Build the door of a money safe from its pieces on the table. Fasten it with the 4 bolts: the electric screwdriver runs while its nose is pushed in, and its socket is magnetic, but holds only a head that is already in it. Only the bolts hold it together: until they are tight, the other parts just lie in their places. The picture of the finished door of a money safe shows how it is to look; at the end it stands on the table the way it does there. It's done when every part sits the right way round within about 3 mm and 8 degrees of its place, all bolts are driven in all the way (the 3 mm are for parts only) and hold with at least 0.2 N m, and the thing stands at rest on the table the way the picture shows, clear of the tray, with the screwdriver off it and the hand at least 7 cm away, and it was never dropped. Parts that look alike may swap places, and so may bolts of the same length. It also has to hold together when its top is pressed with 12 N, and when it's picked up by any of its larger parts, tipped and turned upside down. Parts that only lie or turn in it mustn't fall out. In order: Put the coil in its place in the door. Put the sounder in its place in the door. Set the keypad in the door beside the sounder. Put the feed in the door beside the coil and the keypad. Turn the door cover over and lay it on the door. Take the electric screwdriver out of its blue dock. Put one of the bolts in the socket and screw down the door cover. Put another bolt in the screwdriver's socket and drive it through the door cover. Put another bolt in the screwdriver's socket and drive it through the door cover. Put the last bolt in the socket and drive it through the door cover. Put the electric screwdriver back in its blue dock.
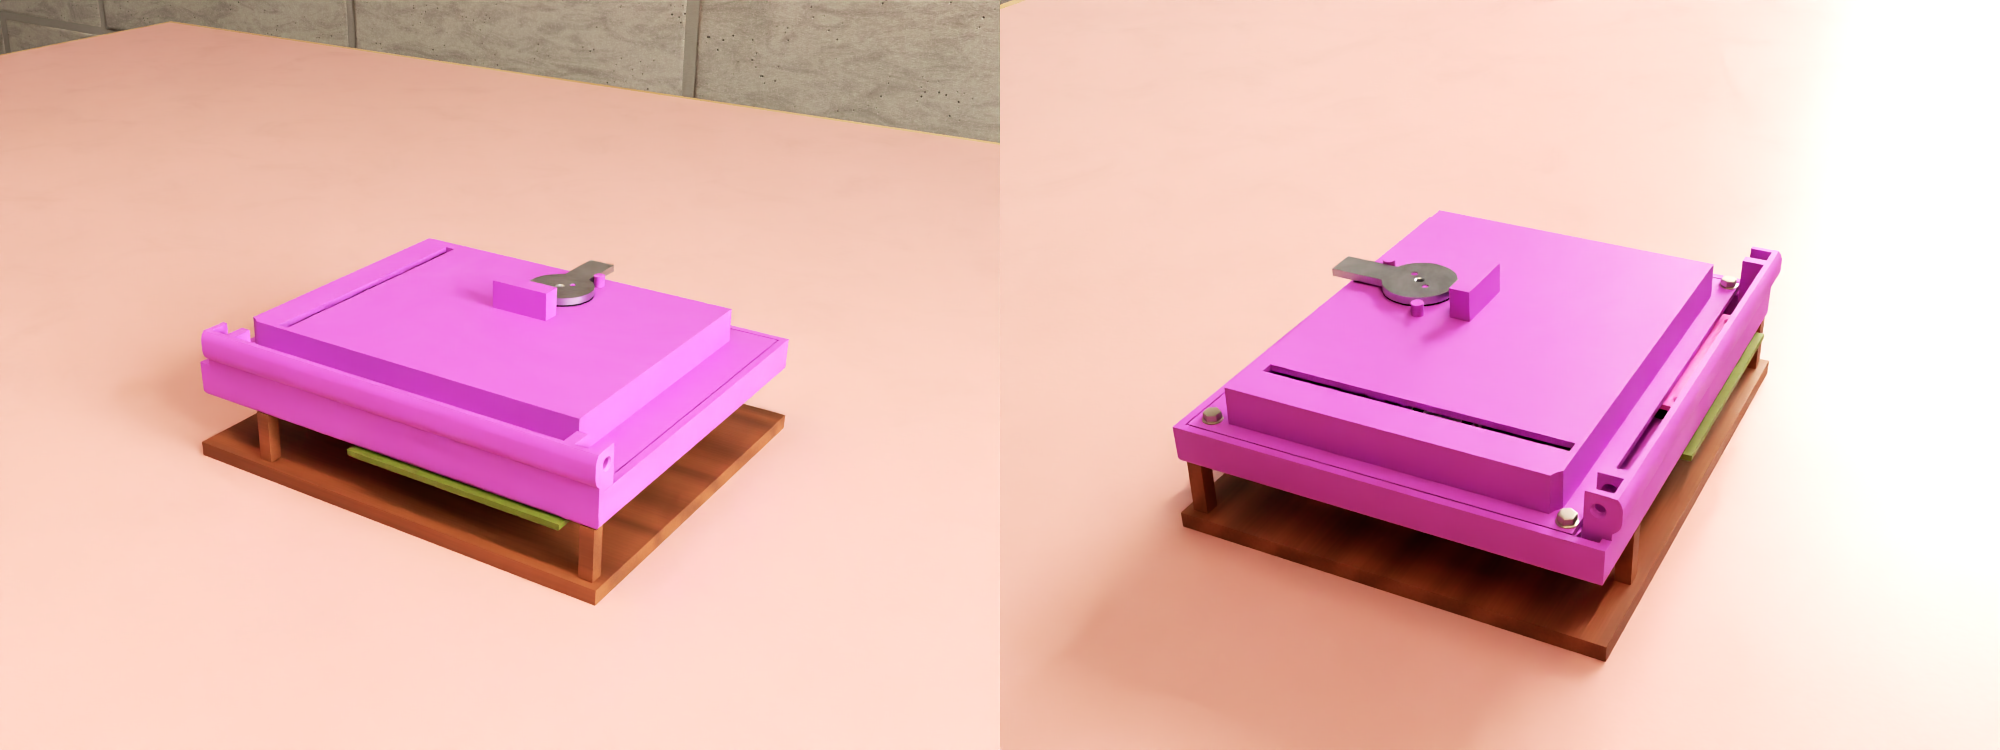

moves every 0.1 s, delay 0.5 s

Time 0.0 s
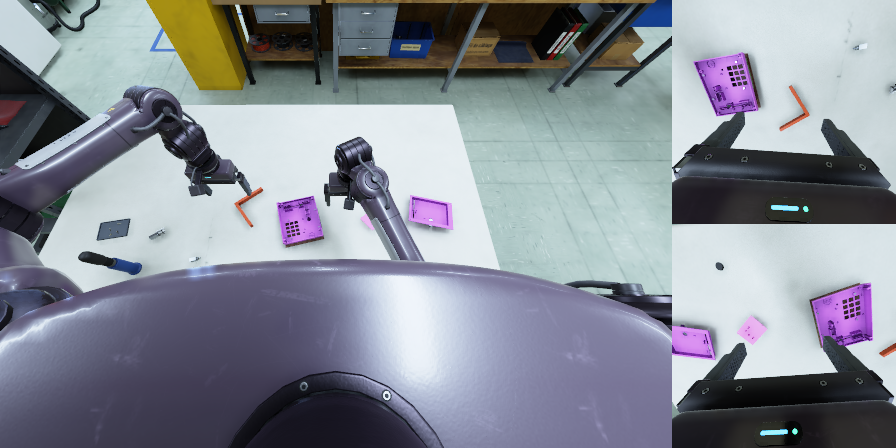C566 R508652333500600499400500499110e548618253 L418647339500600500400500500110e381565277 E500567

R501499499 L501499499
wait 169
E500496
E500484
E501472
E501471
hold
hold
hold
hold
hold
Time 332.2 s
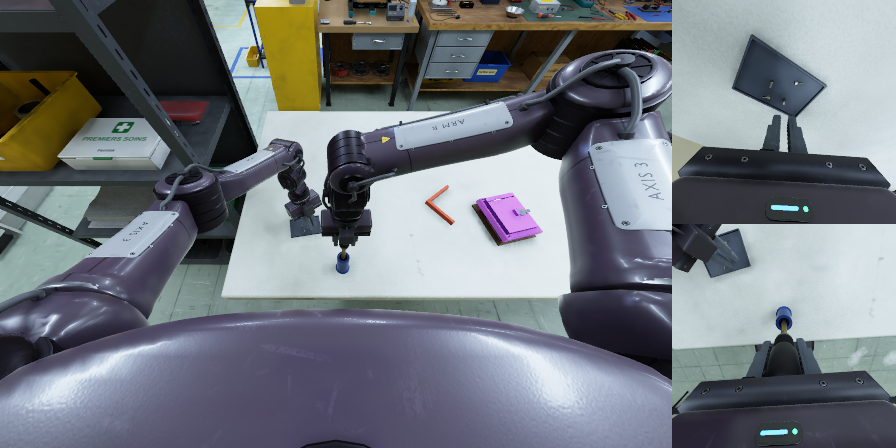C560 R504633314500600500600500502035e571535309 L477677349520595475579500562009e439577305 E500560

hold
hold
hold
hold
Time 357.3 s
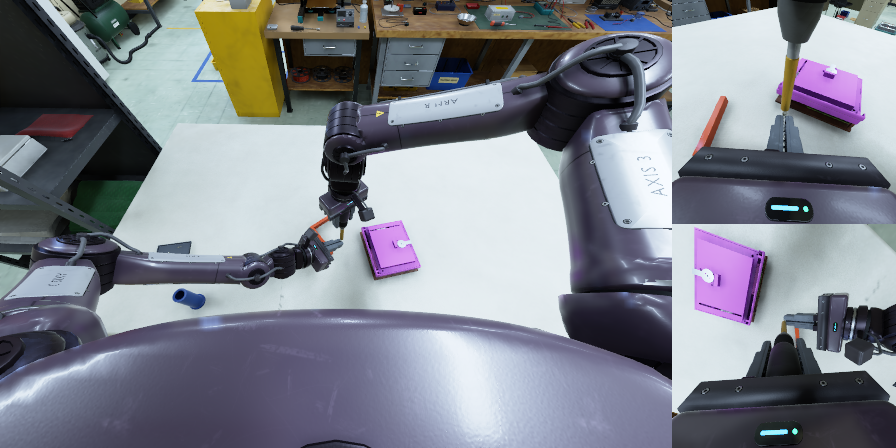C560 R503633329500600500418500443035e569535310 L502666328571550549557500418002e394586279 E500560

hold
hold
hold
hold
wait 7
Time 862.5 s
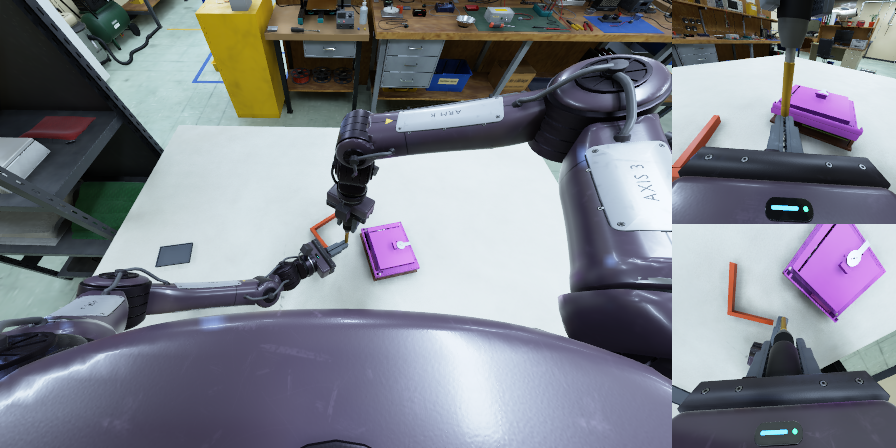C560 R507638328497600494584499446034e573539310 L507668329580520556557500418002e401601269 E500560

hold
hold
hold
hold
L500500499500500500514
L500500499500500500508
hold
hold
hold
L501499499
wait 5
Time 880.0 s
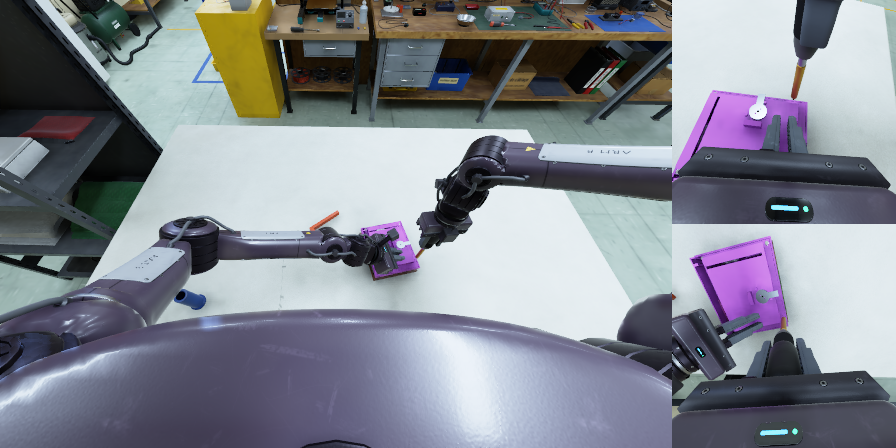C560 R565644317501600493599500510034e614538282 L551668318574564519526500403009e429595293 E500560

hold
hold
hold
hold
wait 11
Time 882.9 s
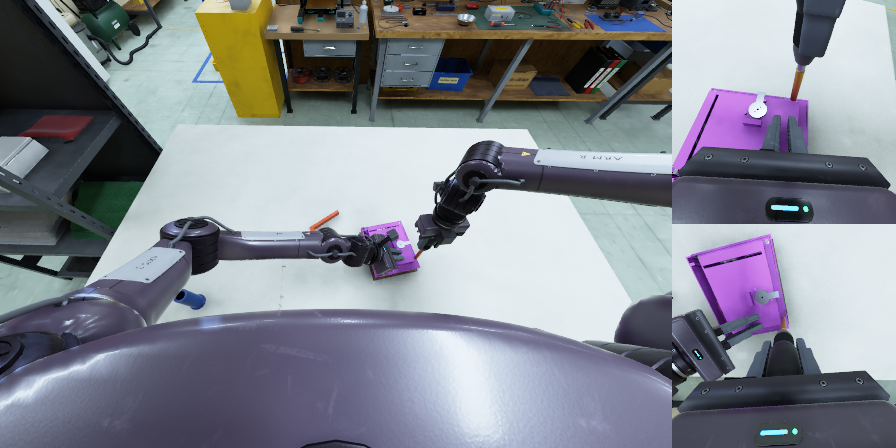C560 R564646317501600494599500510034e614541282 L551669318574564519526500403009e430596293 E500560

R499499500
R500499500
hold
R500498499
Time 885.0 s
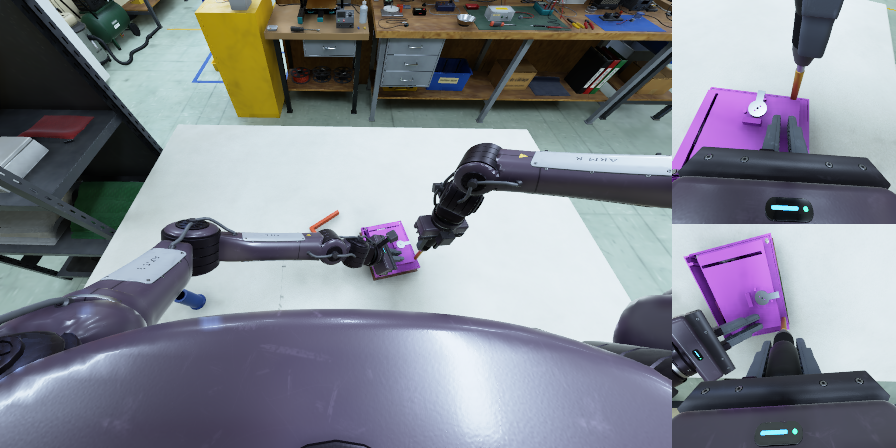C560 R564648317501600494599500510034e614542282 L551670318574564520526500403009e430596293 E500560

R499501499 L499503499
R499504499 L498505499500500500500
R500505500 L498506499
R500506500 L498507499
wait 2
R500504499 L498508499
hold
R500505499 L497508498
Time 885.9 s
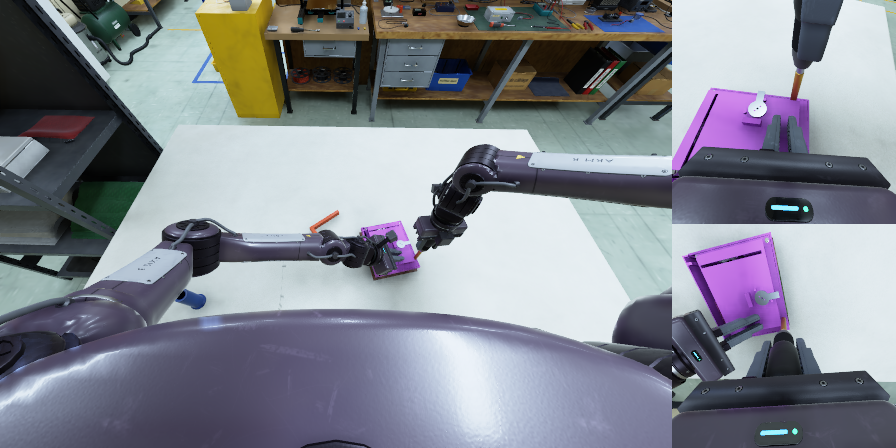C559 R564649318501600494599500510034e614542284 L551670319575563520526500403009e431596293 E500560

hold
hold
hold
hold
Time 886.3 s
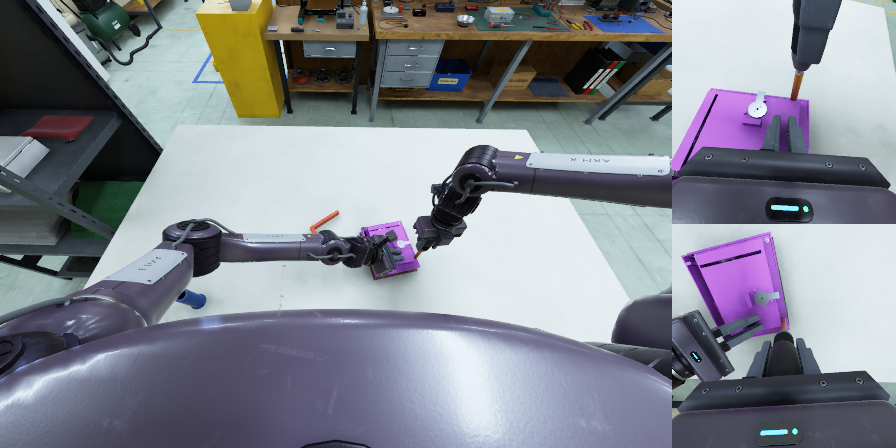C559 R564649318501600494599500510034e614542284 L552670319575563520526500403010e431597293 E500560

hold
hold
hold
hold
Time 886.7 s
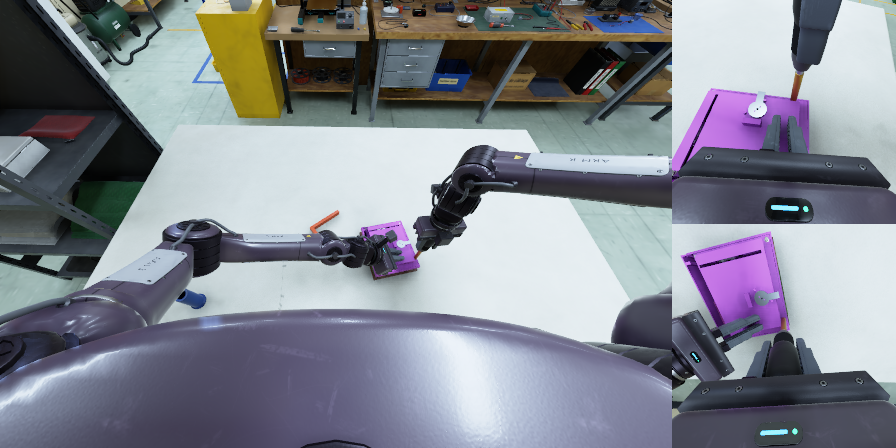C559 R564649318501600494599500510034e614543284 L552670319575562520526500403009e431597293 E500560

R500505499
hold
hold
hold
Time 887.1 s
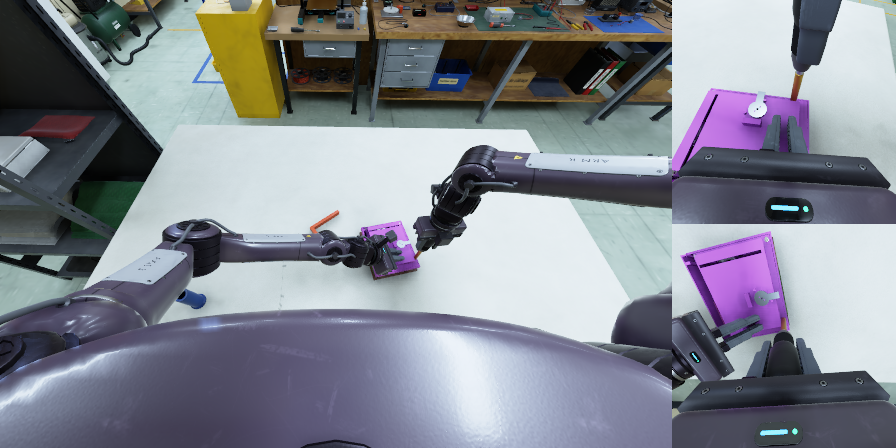C559 R564649318501600494599500510034e614543284 L551670319575562520526500403009e431597293 E500560

hold
hold
R500505500
hold
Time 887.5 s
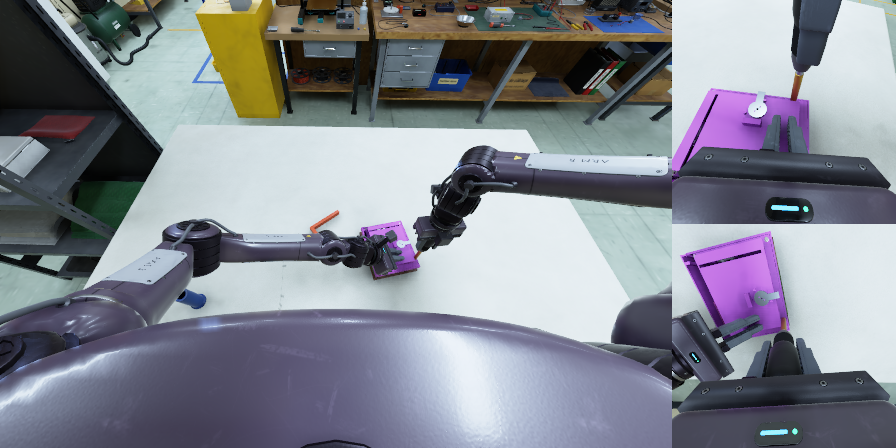C559 R564650318501600494599500510034e614543284 L551670319575562520526500403009e431597293 E500560

R500505499
hold
hold
hold
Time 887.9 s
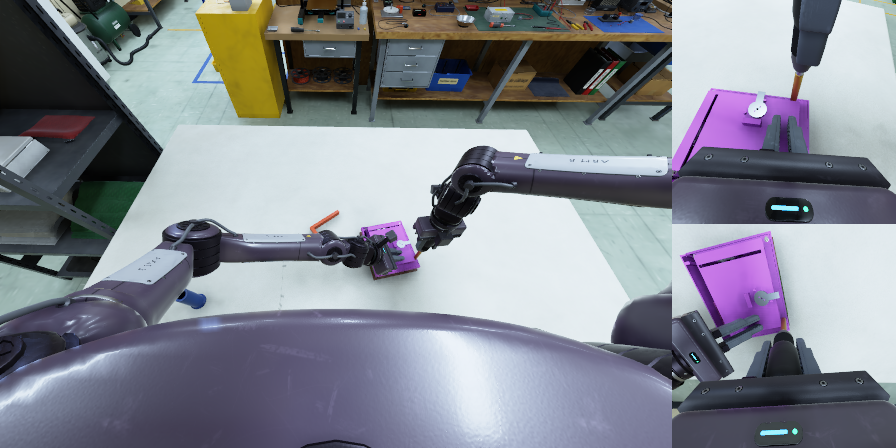C559 R564650318501600494599500510034e614543284 L551670319575562520526500403009e431597293 E500560

R500505499
hold
hold
R500506500 L497509499
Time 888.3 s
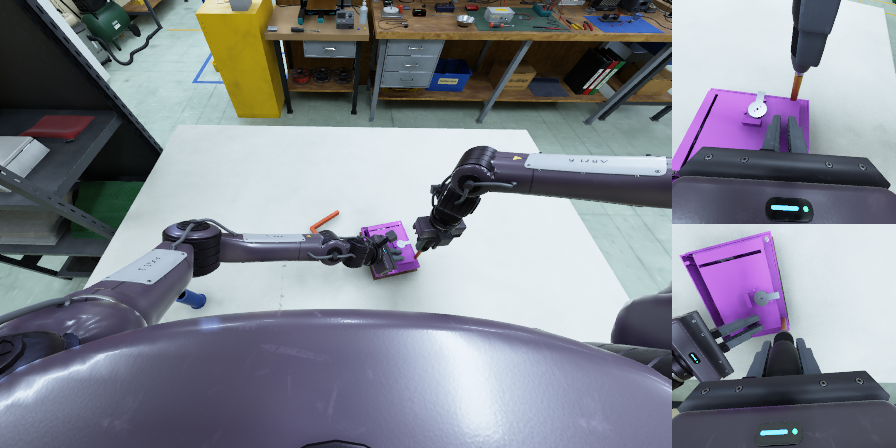C559 R564650318501600493599500510034e614543284 L551670319575562520526500403009e431597293 E500560

hold
R500505500
L497508498
hold
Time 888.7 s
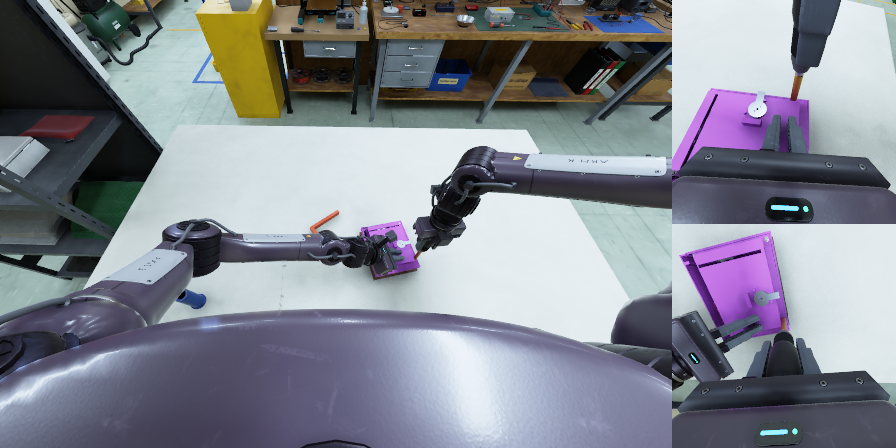C559 R564650318501600494599500510034e614543284 L551670319575562520526500403009e431597293 E500560

hold
R500505499
hold
Re513569475 Le506493505
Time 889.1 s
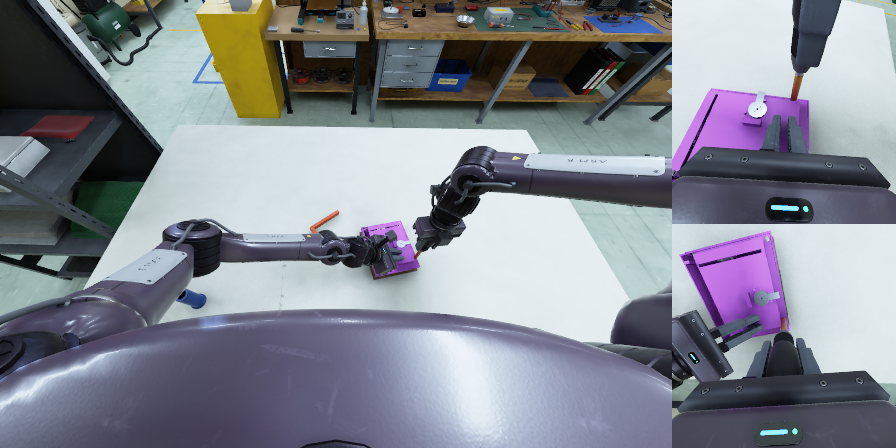C559 R564650318501600493599500510034e614543285 L552670319576562520526500403009e431597293 E500560

hold
L498508499
hold
hold
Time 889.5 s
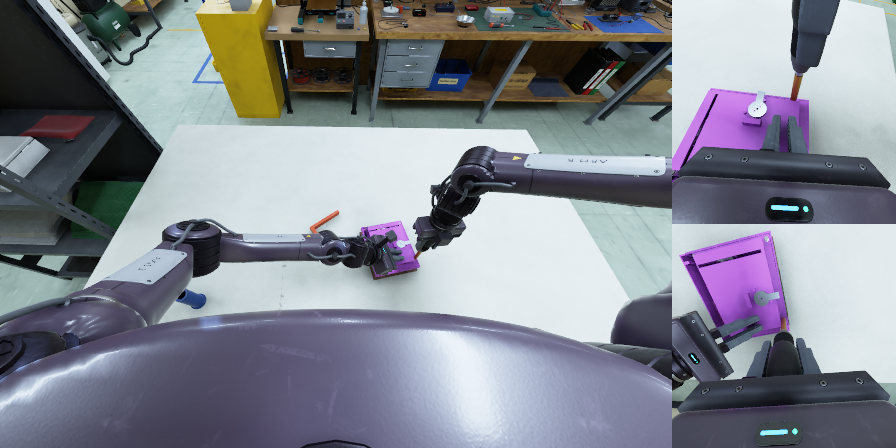C559 R564650318501600493599500510034e614543285 L551670319575562520526500403009e431597293 E500560

hold
R500504500
R500503500e500496502
R500501499
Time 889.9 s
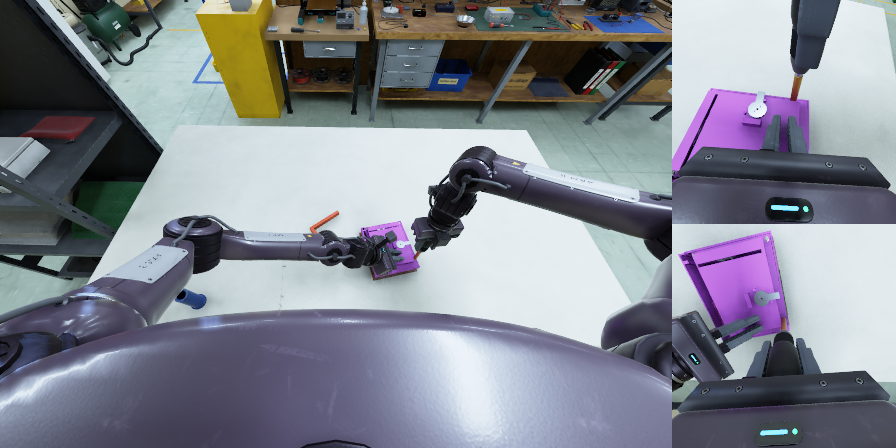C559 R564651318501600493599500510034e617560278 L551671319575563520526500403010e431595295 E500560

R500499499e500494501
R500499499
R500498500e500494502
R500497500
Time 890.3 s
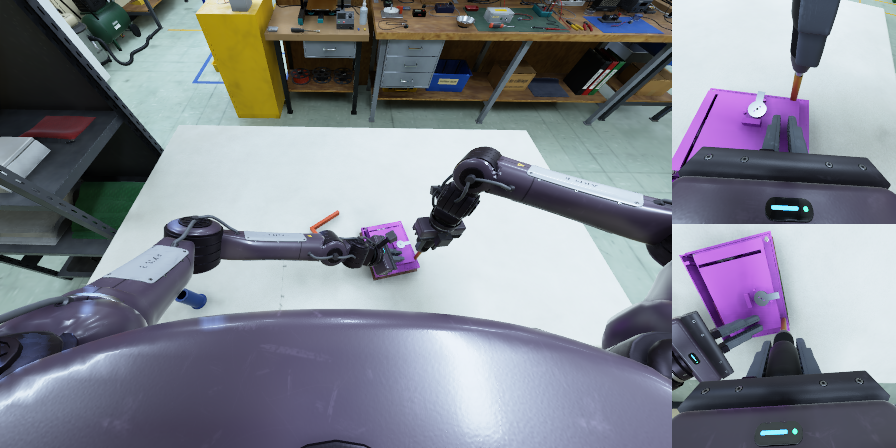C559 R564650318501600493599500510034e617559278 L552671319575562520526500403010e431595295 E500560

R500493500e500493501
R500489499
R499486499e501488502
R499482499e501485502 L497506498
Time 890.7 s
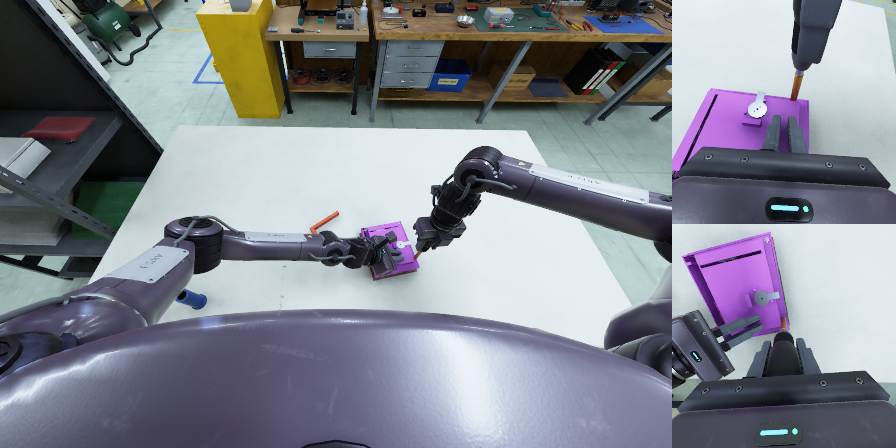C559 R564650318501600494599500510034e617557279 L551671319575563520526500403010e431595294 E500560

R500477500e501483501 L496503498
R500475499e500481500 L495498499499500503500
R499479498 L492489498e494492504
R498485498e499489501 L490480498
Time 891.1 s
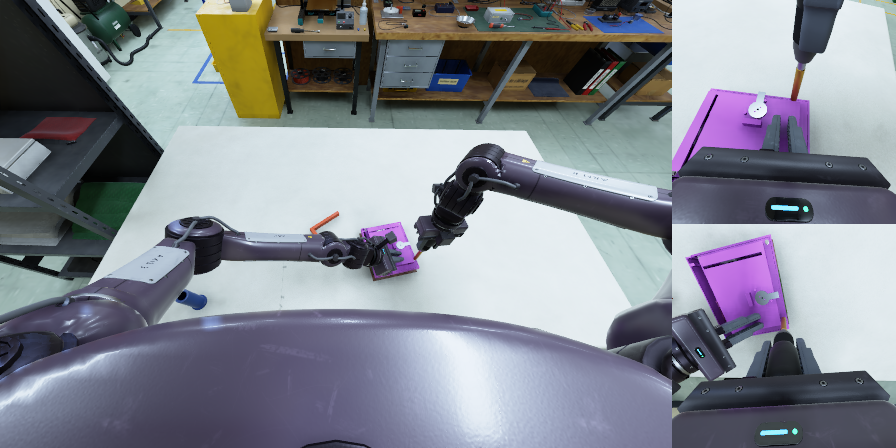C559 R564648317501600494599500510034e617555278 L551672319575563520526500403010e431595294 E500560

R499492498 L485476495e480492504
Re499494502 L482472496
L483482494
L491485497
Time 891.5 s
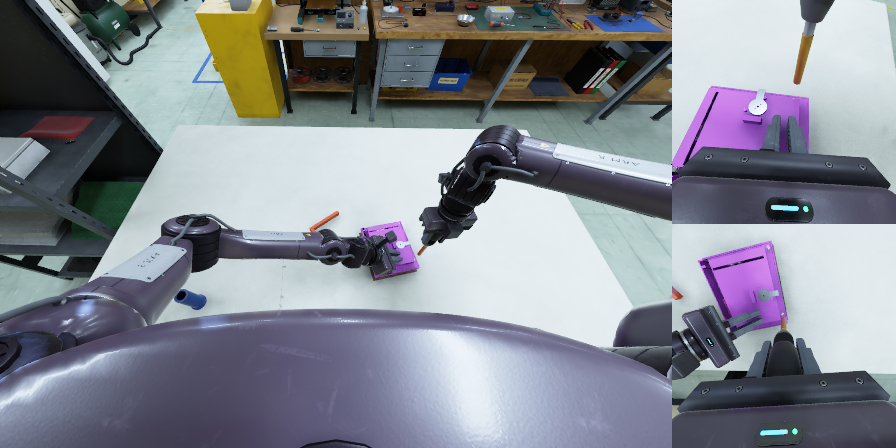C560 R564637317500600494599500510034e618548277 L549670318574565520526500403009e429594294 E500560

R499500498 L496494497
hold
L499499499
hold
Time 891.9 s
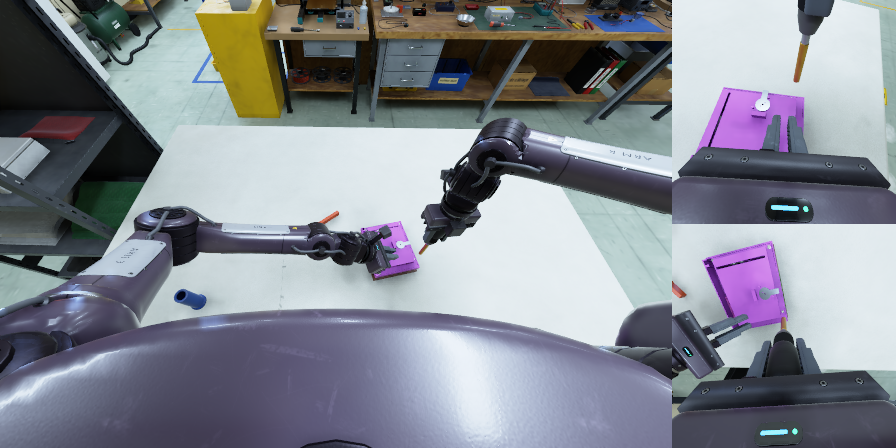C560 R564635317501600494599500510034e618545277 L543660317574565520526500403009e420589295 E500560

hold
hold
hold
hold
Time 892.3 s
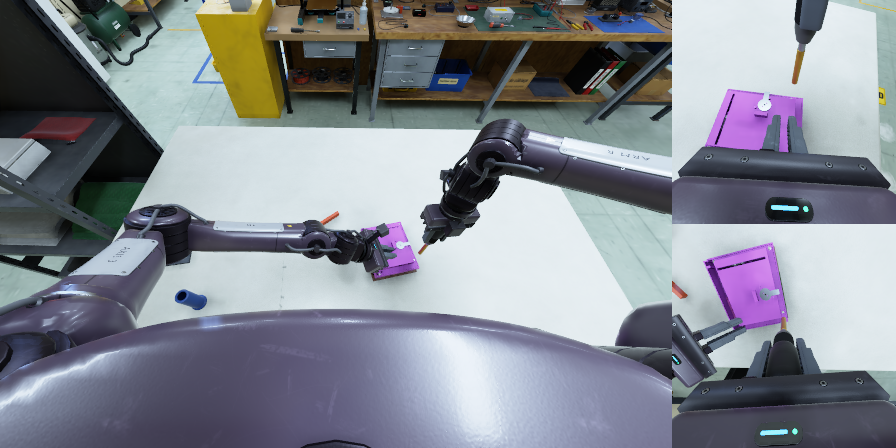C560 R564636317501600494599500510034e618546277 L542659316573565519526500403009e419588295 E500560

hold
hold
hold
hold
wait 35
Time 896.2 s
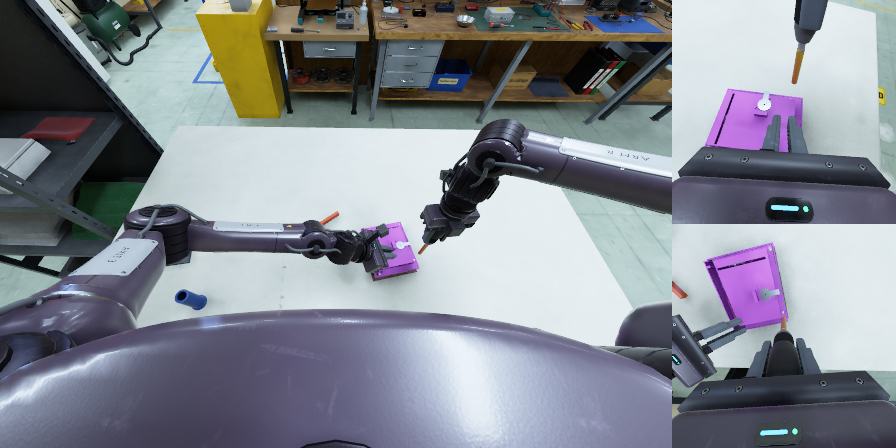C560 R564636317501600494599500510034e618546277 L542659316573565519526500403009e419589295 E500560

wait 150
R495498497 L495499501
R490497496e496496506 L490498503
R481495493e492490512 L482497507
R472492491e487484517 L473496510
R465491488e481479522 L465495513500500500500
R461492485e478480524 L460496514
R459490485500501501500e474481525 L460492517
R459491485 L459494516
R458491485 L458494516
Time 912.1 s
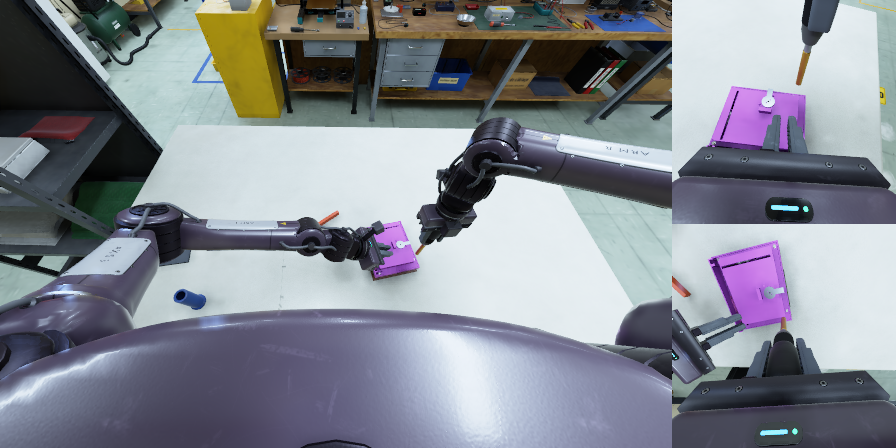C560 R558634315500600494599500510034e614541282 L536658319573565520526500403009e412586295 E500560

R457491484e465490524 L456493517
R458490485e461482521 L456493518
R460491485 L458493517
R464492486 L460493516
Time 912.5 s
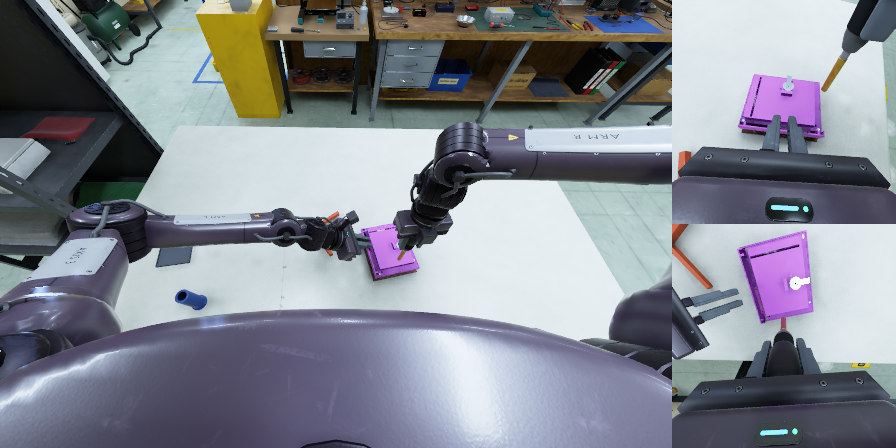C560 R542632309500600494600500509034e604535293 L520656326573565520526500403009e401580291 E500560

R470494488 L461494517
R479496491 L466495515
R487497494 L471496511
R495497497 L480497508
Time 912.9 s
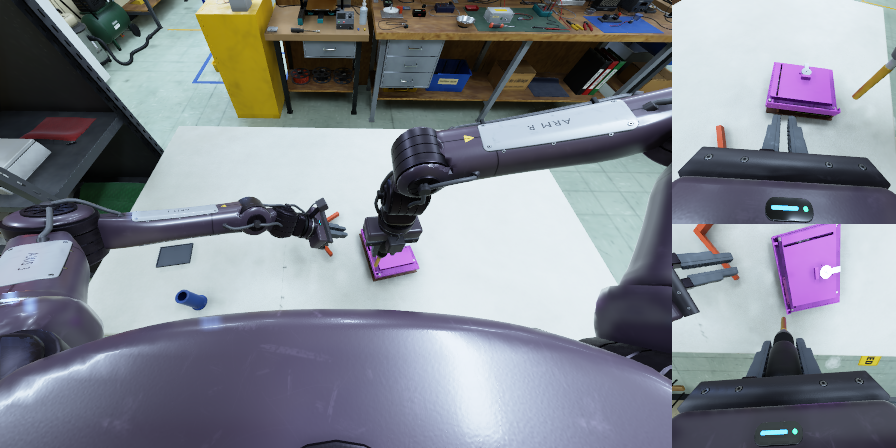C560 R524628303500600494600500509034e588529302 L501653334573565520526500403009e390572285 E500560

L488498504
L495498501
hold
hold
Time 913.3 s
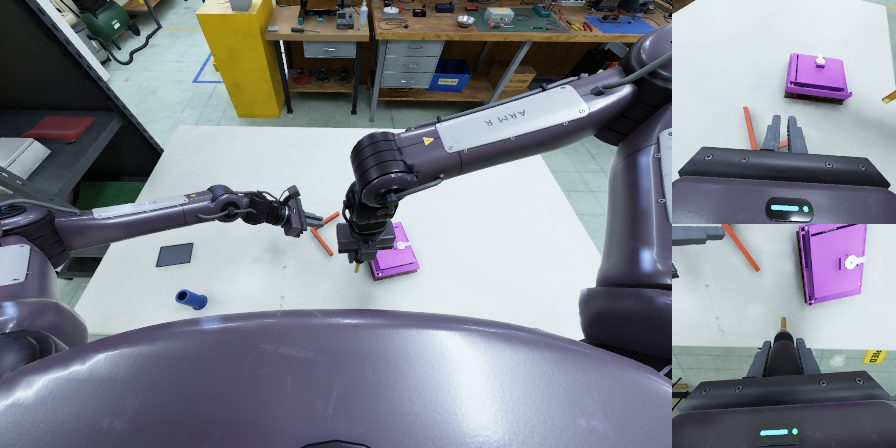C560 R512626299500600494600500509034e579530306 L485651341574565519526500403009e385568281 E500560

hold
hold
hold
hold
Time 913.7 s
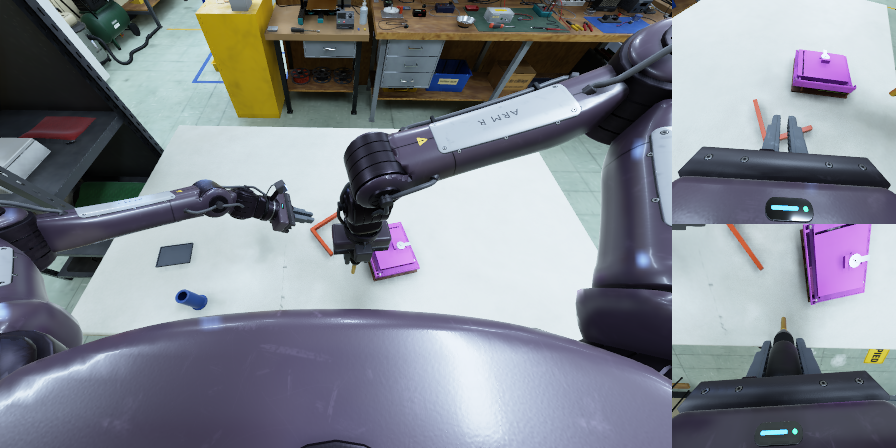C560 R511626298500600494600501509034e579529306 L479650343574565519526500403009e384567280 E500560

hold
B500501500
B499506500
B499512500
B498519500
B497526500
B496533500
B496538500
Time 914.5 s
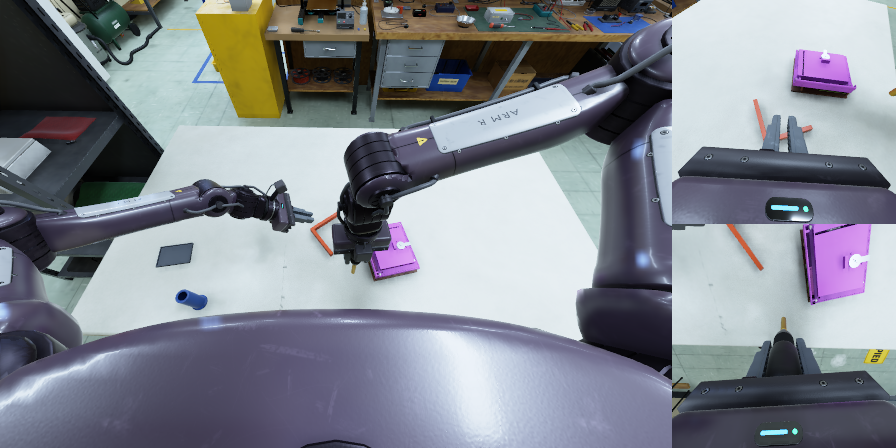C560 R511626298500600494600501509034e578529306 L479650342573565519526500403009e383567279 E500560

B496543500
B495547500
B494552500
B494555500
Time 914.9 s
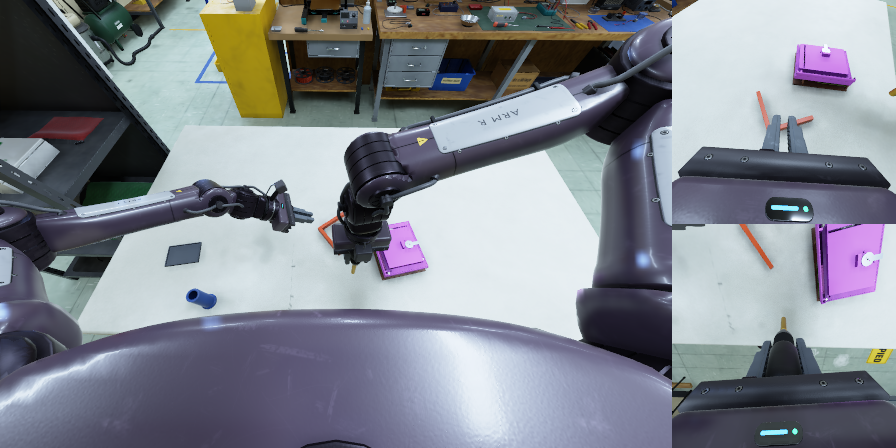C560 R511626298500600494600501509034e580529306 L479650342573565519526500403009e385567280 E500560

B494558500
B494560500
B494561500
B493562500
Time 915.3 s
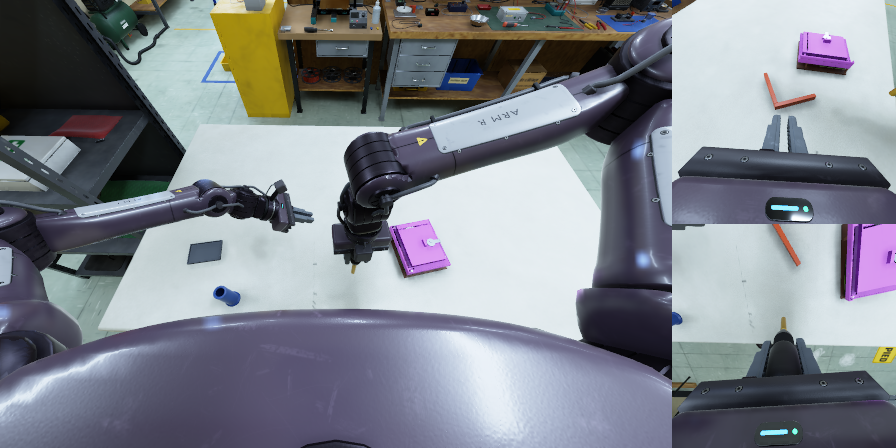C560 R511626298500600494600501509034e578529306 L479650342573565519526500403009e383567279 E500560

B493561501
B494560500
B494558500
B494556500
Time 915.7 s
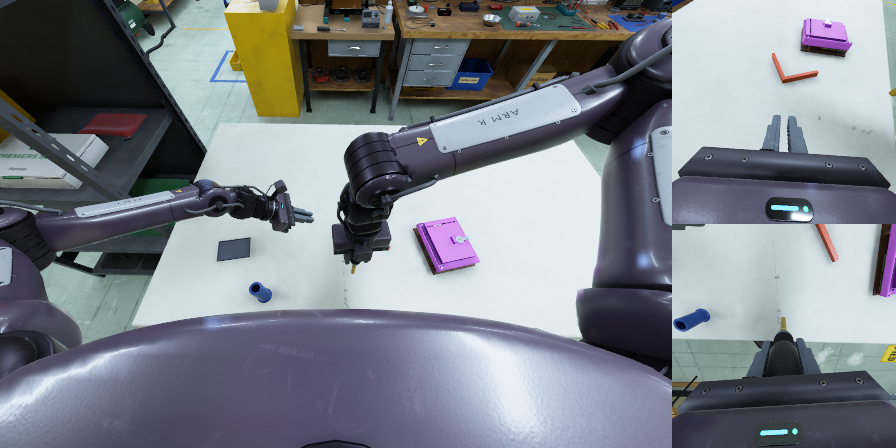C560 R511626299500600494600501509034e582529307 L479650343573565519526500403009e387567280 E500560

B495553500
B495549500
B495544500
B496539500
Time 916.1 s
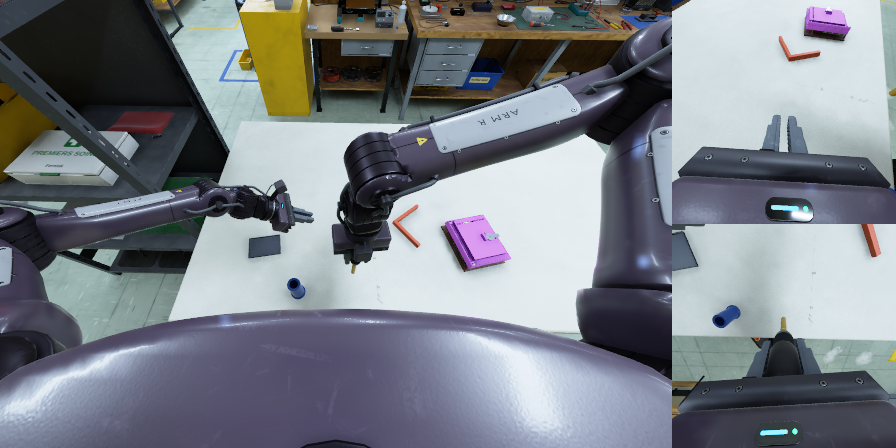C560 R511626299500600494600501509034e579530306 L480650343574565519526500403009e384567280 E500560

B497533500
B497527500
B497521500
B498514500
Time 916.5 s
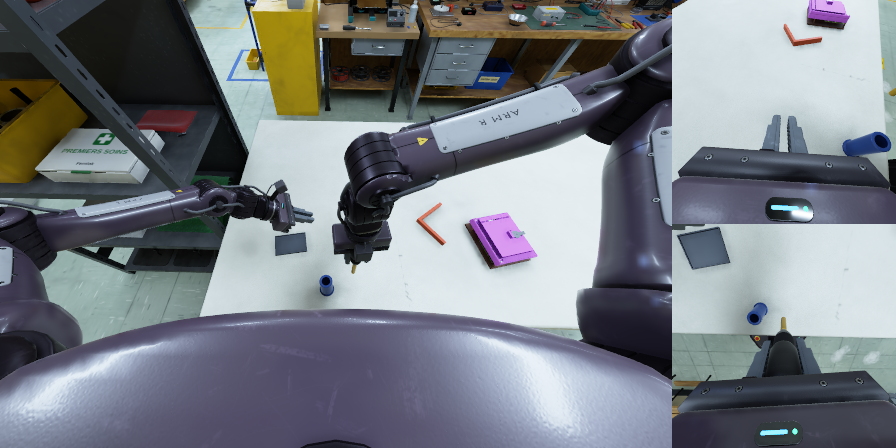C560 R512626298500600494600500509034e580530306 L480650343574565519526500403009e385567280 E500560

B499507500
R502499499
hold
hold
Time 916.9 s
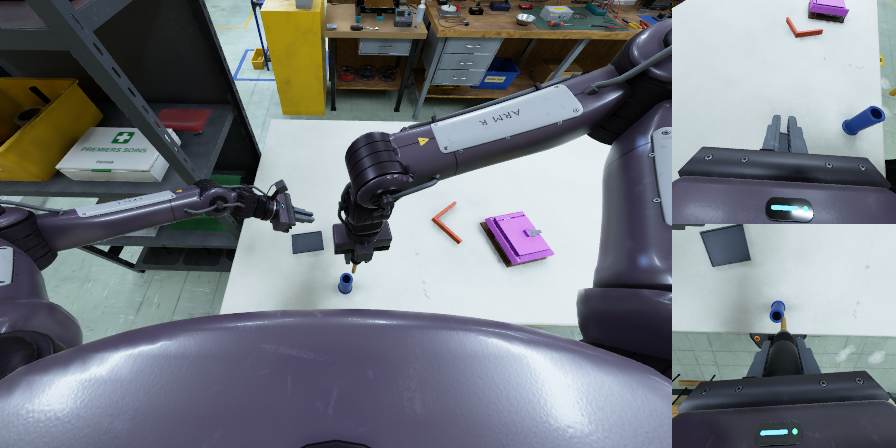C560 R512626299500600494600500509034e581530306 L480650343574565519526500403009e386567280 E500560

hold
hold
hold
hold
